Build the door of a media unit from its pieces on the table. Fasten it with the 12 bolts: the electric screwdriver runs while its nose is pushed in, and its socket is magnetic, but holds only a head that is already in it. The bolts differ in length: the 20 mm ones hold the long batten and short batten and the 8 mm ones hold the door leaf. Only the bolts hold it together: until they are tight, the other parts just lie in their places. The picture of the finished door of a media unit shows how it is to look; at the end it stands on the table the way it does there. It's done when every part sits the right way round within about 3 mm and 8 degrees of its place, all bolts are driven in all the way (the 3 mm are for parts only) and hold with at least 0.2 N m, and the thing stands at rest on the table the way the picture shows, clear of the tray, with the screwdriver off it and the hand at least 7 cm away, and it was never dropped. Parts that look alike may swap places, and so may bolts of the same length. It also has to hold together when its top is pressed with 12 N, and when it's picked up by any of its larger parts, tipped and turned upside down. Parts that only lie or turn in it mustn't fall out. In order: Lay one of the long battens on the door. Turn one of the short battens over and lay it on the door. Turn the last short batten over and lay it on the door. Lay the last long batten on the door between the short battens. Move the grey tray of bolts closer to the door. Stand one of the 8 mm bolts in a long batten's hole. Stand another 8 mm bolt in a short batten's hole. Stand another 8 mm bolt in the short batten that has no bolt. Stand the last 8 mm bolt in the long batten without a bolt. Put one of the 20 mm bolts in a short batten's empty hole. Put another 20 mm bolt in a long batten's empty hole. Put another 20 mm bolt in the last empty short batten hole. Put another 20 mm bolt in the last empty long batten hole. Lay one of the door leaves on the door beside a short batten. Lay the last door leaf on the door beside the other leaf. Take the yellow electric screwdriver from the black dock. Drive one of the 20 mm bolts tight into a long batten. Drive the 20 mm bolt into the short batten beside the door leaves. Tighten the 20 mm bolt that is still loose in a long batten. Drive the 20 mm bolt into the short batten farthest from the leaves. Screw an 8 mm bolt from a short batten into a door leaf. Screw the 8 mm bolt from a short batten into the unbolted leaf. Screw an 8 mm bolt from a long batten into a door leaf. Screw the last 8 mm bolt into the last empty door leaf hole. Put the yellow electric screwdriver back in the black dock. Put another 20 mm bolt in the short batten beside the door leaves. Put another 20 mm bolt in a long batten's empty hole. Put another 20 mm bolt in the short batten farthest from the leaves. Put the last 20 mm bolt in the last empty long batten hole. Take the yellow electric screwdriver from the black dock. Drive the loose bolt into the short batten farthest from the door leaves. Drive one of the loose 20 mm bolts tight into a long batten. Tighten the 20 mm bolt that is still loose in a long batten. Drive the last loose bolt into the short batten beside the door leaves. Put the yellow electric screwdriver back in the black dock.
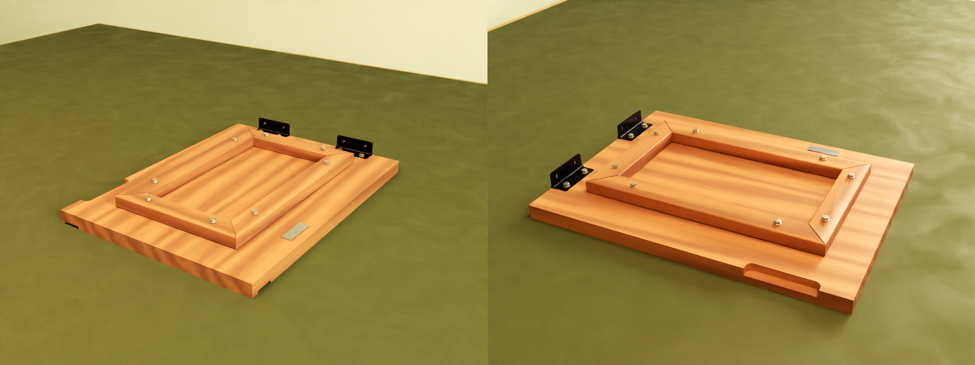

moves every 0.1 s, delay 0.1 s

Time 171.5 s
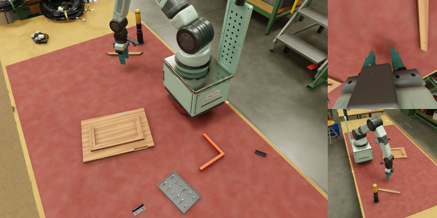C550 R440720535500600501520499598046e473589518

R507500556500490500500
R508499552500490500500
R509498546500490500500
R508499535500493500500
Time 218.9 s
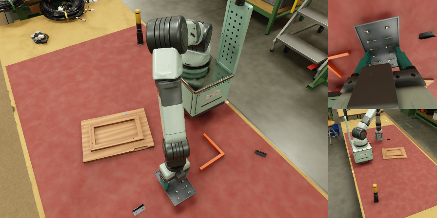C550 R504719346500600500412500453072e499593392

R481497512500530500500
R481497513500530500500
R481498513500530500500
R481499512500530500500
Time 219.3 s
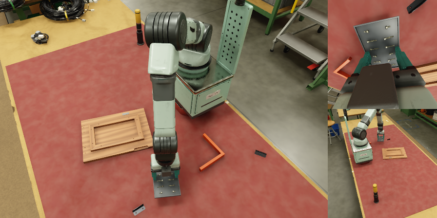C550 R496719351500600500400500495072e499590394

R482502511500527500500
R487511508500520500500
R492520506500512500500
R497526502500505500500
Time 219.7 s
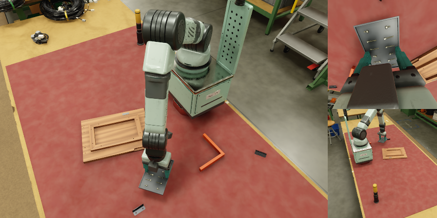C550 R489721356500600500406500533072e497591394

R499525500
R500520499
R500511500
R500503499
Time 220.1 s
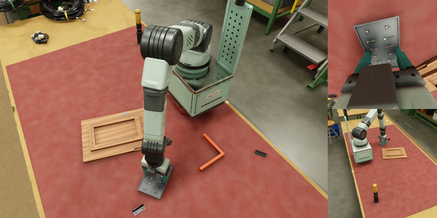C550 R488733356500600500407500537072e496600389

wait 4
R500499500
R500501500
hold
hold
